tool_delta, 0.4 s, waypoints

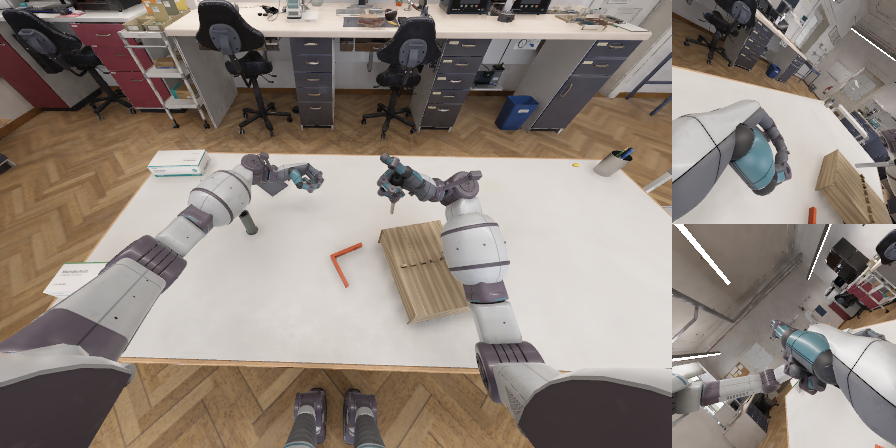R 107 411 370, -72 2 -70, -68 -26 69, 0, tips 86 116 98, 31 47 92, 7 37 76. L -61 612 615, 79 35 -51, -49 -15 -86, 0, tips 25 -50 133, 28 -66 135, 9 -56 79. Base. Camera 762, 0 81 59, 100 0 0

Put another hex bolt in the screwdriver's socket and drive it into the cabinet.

R583554490510526508500t497502501i500500495m500504498 L565517578485534511500t501498498i500503499m500500500 B500500500
